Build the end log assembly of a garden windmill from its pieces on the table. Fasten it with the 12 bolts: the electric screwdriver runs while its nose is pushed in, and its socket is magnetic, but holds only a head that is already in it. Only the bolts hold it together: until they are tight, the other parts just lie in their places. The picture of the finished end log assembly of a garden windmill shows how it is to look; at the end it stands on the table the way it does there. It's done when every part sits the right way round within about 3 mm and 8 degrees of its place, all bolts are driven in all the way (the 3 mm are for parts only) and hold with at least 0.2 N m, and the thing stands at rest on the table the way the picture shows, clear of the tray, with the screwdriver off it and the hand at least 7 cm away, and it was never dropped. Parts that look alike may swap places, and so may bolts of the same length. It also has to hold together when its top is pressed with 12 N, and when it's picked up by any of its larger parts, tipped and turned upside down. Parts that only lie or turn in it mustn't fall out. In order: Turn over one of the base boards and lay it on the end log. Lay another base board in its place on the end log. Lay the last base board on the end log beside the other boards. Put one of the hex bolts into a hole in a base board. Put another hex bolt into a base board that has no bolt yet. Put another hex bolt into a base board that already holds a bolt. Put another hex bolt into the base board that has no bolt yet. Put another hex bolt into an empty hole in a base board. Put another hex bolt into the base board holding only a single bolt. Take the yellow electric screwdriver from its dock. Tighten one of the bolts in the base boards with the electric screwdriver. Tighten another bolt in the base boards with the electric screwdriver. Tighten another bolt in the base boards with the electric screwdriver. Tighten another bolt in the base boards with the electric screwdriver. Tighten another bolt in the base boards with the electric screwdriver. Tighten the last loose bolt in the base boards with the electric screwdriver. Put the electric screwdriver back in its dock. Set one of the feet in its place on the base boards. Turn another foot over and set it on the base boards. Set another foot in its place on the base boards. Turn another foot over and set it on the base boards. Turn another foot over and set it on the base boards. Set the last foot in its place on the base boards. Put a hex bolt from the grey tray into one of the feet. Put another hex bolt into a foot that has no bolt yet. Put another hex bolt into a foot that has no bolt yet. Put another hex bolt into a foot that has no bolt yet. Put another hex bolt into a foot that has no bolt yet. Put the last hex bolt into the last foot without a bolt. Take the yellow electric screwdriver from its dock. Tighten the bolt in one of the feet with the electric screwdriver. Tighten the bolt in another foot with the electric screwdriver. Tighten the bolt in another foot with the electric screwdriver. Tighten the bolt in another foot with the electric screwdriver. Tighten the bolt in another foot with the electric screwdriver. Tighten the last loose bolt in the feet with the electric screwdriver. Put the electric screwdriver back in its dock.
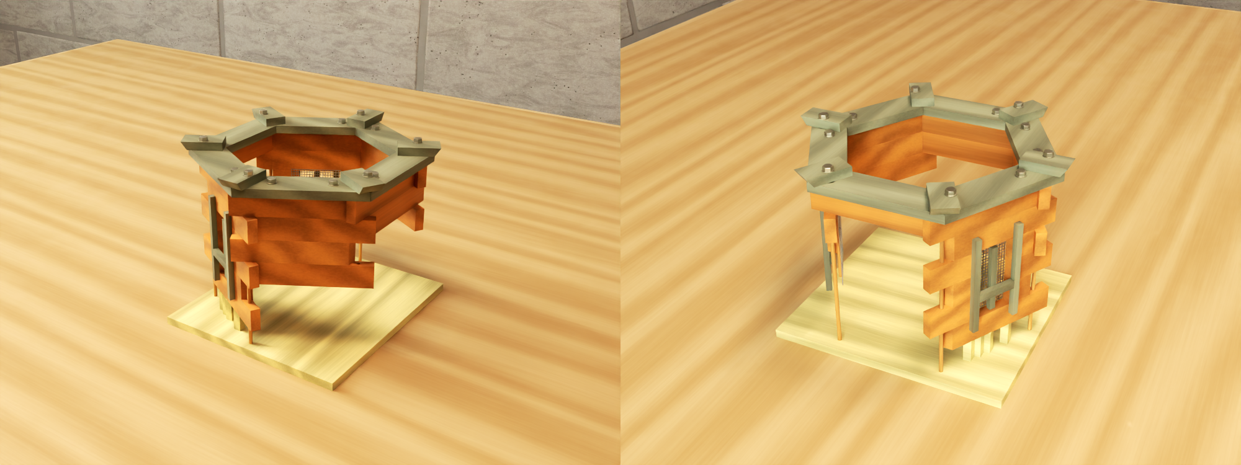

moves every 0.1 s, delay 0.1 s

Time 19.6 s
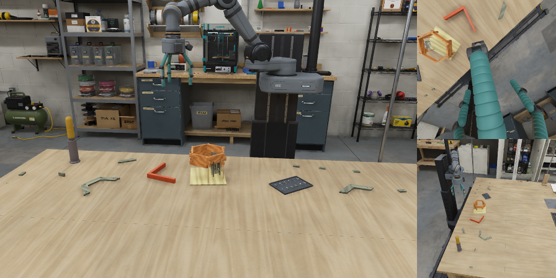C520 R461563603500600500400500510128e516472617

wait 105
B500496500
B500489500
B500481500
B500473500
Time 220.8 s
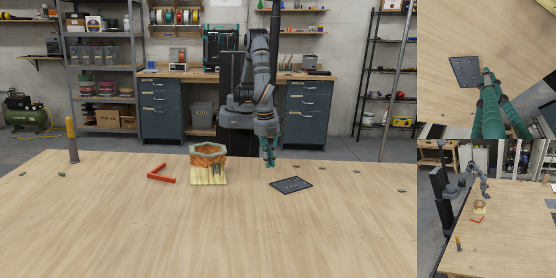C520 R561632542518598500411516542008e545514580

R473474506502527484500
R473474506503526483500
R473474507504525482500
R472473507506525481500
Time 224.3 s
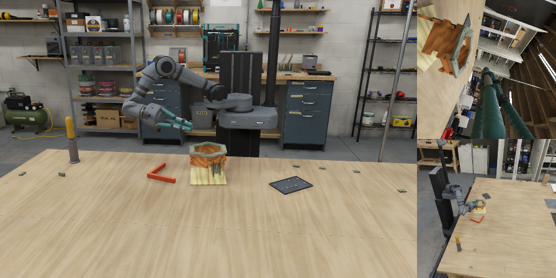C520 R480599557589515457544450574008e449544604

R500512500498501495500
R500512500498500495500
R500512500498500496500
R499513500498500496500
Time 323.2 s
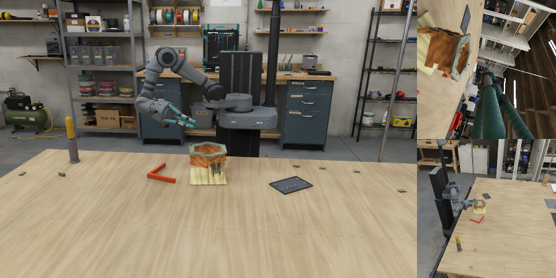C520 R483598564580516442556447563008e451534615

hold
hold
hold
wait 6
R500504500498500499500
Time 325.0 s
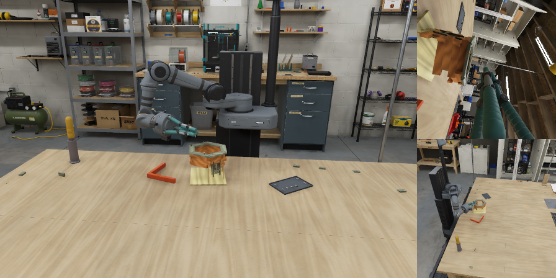C520 R484607564581501442550446568008e442549613

R500512500
R500510500500500500500
R499509500
R499507500
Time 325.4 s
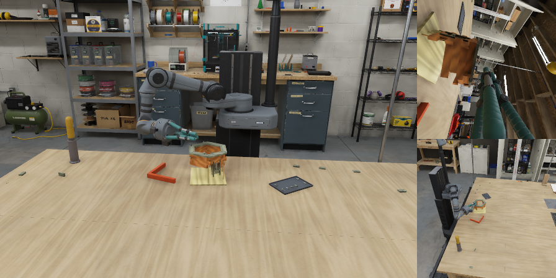C520 R484612564581499442549446569008e440556612

R499505500
R500503500
hold
hold
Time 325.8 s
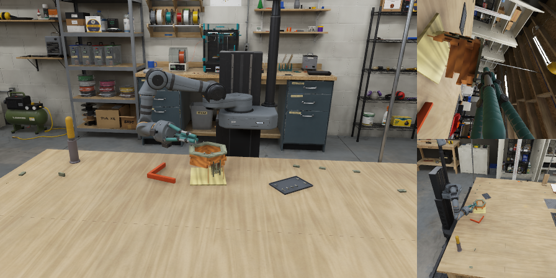C520 R484614564581499442549446569008e439558612

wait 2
R500500499500500499500
R500501499
R500502499
R500502500
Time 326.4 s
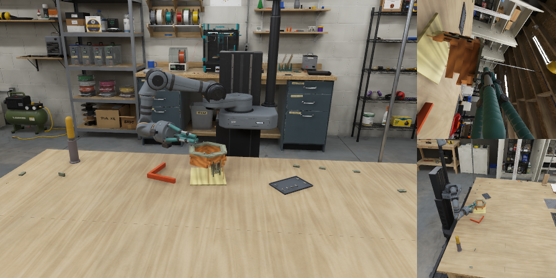C520 R484614564581498442548446569008e439559612

hold
R500501500
R500502500
hold
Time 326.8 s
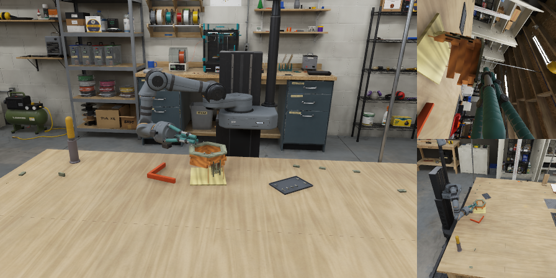C520 R484615564581498442549446569008e439559612

R500501500
R500501500
hold
R500502500
hold
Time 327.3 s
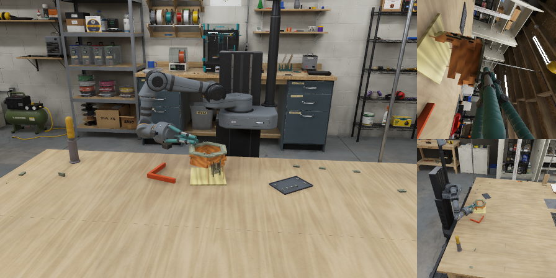C520 R484615564581498441548446569008e439560612

hold
R500503500
R500504500
hold
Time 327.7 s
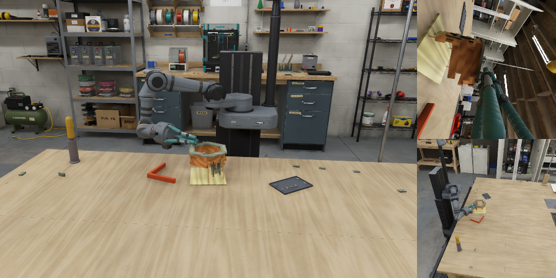C520 R484616564581498441548446569008e439561612

R500500499500500500500
R500500500500500501500
hold
hold
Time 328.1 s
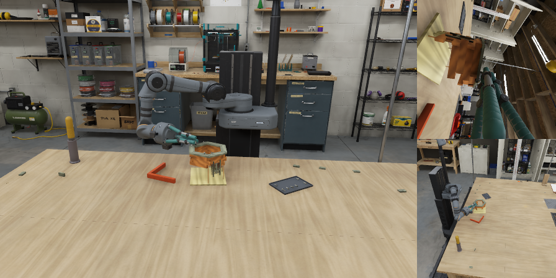C520 R484615563581497441548446569008e439561612

R500501500
hold
hold
hold
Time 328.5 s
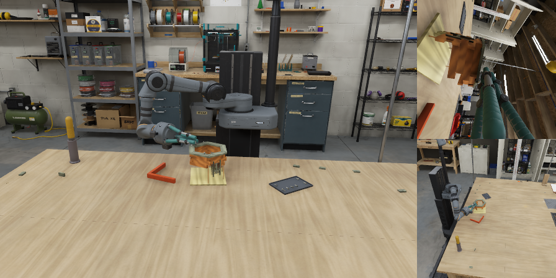C520 R484615564581497441548446569008e439561612

hold
hold
R500500500501500501500
R501499500
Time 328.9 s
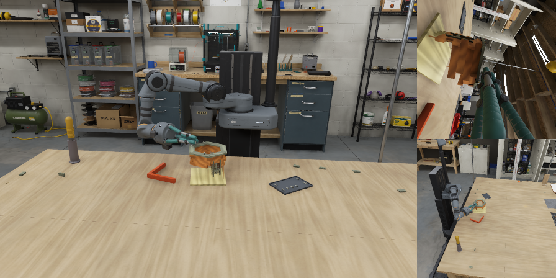C520 R484615564581497441548446569008e439561612

hold
R501499500
hold
hold
R500501500
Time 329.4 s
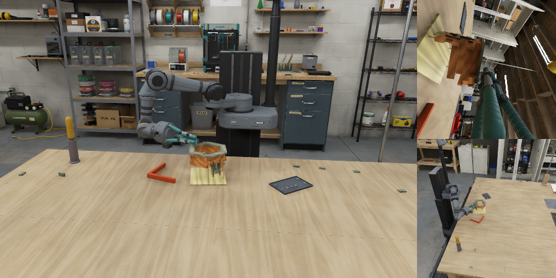C520 R484615564581499441549446568008e439559612

hold
R500502500
hold
R500501500
